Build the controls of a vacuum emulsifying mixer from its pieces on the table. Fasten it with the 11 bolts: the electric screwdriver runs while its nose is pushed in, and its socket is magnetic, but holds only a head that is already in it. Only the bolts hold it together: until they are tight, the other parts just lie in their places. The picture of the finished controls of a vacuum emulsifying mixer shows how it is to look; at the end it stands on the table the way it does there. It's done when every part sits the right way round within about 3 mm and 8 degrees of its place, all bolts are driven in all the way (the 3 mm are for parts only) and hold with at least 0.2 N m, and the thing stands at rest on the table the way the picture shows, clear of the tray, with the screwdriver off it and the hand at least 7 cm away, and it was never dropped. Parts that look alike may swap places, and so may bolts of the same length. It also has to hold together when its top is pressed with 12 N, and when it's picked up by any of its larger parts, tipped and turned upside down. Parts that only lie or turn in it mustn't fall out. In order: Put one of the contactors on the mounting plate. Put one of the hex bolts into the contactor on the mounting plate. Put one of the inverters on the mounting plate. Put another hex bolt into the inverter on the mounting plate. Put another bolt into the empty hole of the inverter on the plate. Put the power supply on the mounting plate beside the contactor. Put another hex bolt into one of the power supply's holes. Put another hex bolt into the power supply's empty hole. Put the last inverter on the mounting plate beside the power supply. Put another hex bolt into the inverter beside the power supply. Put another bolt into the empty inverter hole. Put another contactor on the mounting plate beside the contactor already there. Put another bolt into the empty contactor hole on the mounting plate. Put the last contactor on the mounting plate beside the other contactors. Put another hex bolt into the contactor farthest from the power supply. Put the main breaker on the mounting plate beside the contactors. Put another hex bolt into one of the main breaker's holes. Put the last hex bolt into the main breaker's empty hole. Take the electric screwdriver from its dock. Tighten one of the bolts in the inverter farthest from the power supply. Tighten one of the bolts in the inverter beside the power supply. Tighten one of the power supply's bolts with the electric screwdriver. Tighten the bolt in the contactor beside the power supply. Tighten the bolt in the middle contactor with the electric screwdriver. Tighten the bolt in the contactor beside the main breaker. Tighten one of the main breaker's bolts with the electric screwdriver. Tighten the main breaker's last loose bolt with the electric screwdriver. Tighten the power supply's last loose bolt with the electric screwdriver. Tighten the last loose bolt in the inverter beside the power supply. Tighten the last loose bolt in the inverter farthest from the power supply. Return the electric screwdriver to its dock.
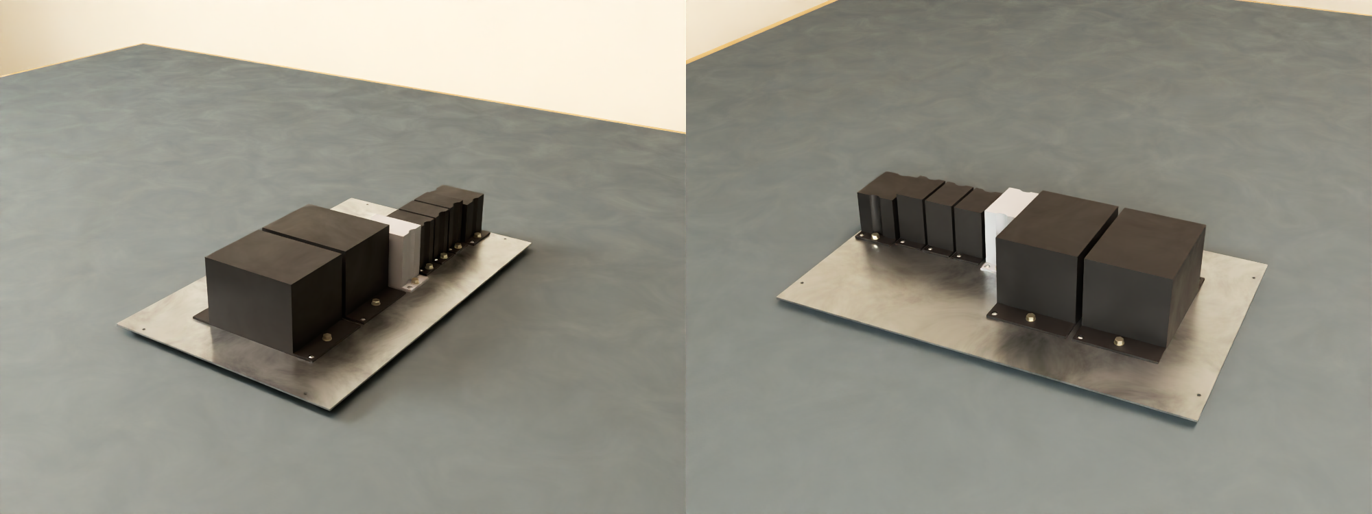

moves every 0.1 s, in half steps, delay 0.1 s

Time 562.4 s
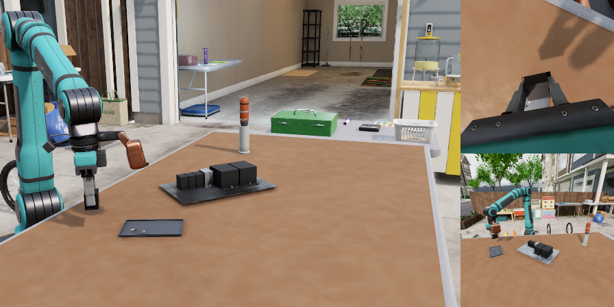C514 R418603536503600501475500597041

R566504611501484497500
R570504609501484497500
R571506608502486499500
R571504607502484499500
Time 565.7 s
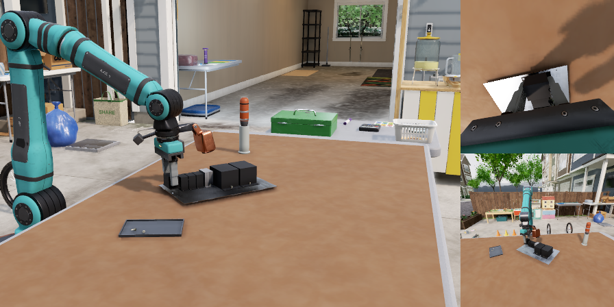C514 R455612597504600502451500587041

R505514502
R501512502
R498508501
R498504501
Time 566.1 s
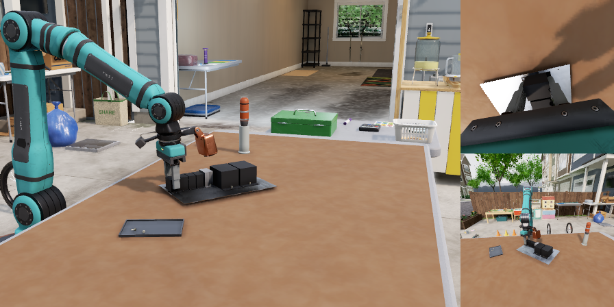C514 R456614597504600502451500587041

hold
R500502500
hold
hold
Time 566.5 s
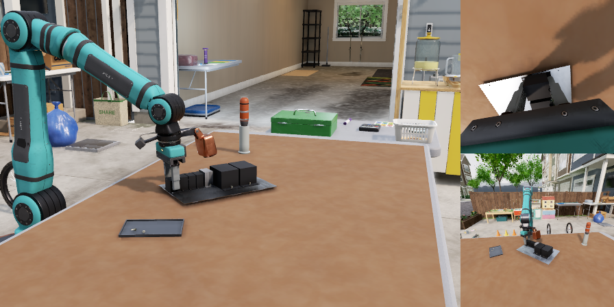C514 R456615597504600502450500587041

hold
hold
hold
hold
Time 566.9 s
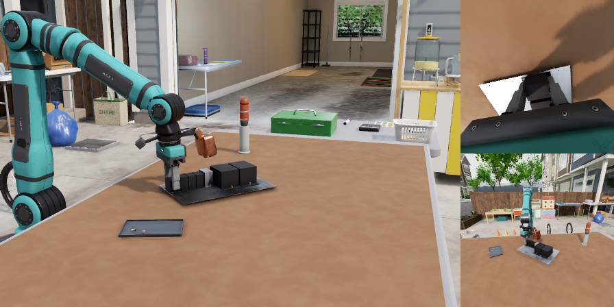C514 R456615597504600502450500587041

hold
hold
hold
hold
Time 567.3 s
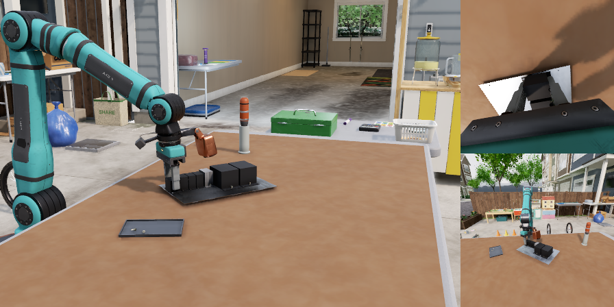C514 R456615597504600502450500587041

hold
hold
hold
R500502500501500497515
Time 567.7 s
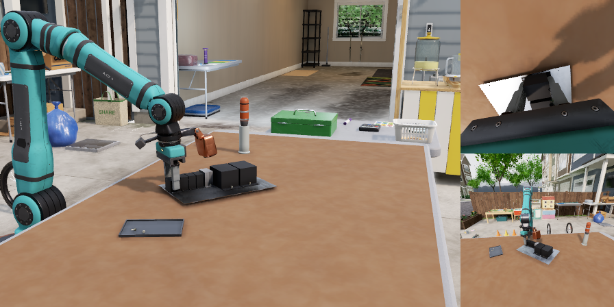C514 R456615597504600502450500587041

R500502500501500497508
hold
R496498502500500500500
hold
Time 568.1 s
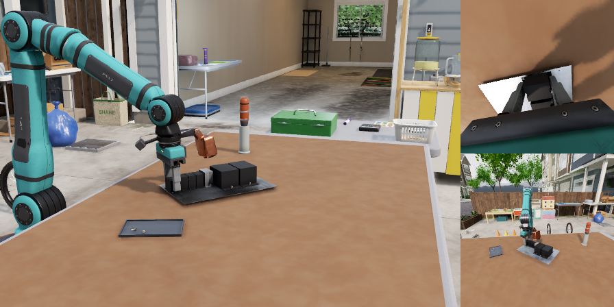C514 R456615597505600502450500587049

hold
hold
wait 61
R500486500
R499470498
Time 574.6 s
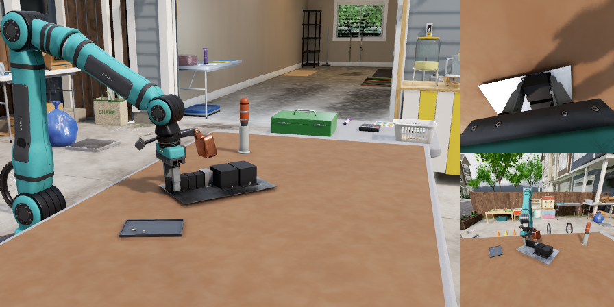C514 R456615597504600502450500587049

R497454499
R496446500
R497444497502506499500
R496446491501514497500
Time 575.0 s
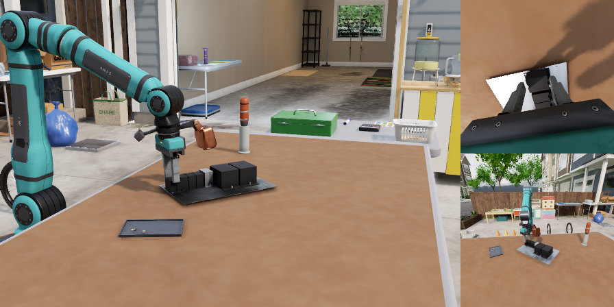C514 R455606597504600503451500587049

R497452484502526495500
R497462479502534495465
R499474477502540495500
R500482474501542493500
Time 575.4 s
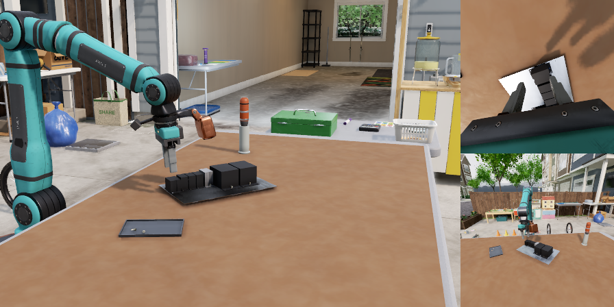C514 R455599593508600503469500595028

R499486472501542493500
R499490472500542491500
R500494470500544491500
R499496472499544492500
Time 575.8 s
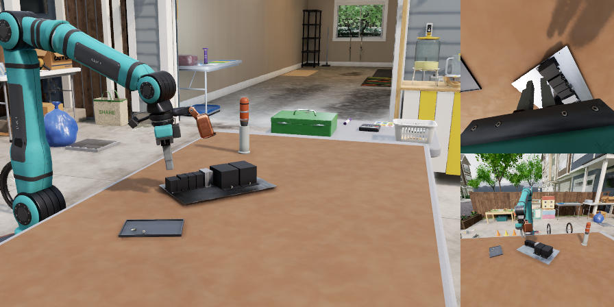C514 R455598588514599501496500600014

R498498470499544494500
R498498470497542493500
R497498469497542493500
R498498470497542493500
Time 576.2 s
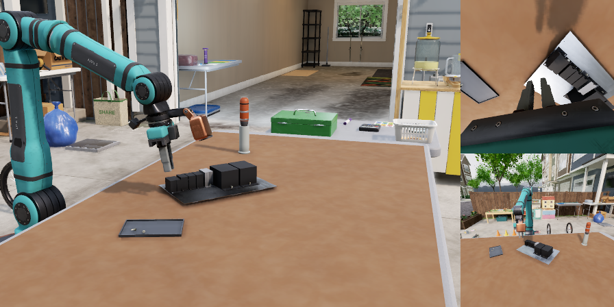C514 R455598582518598495526500597014

R498500470497544493500
R497500469497544493500
R495498469495544493500
R495498469495542493500
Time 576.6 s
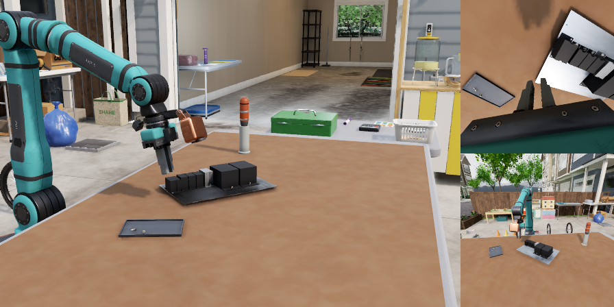C514 R455598577520597489549500587014

R496498471495542493500
R496500471495542493500
R495498469493544494500
R495498469493544494500
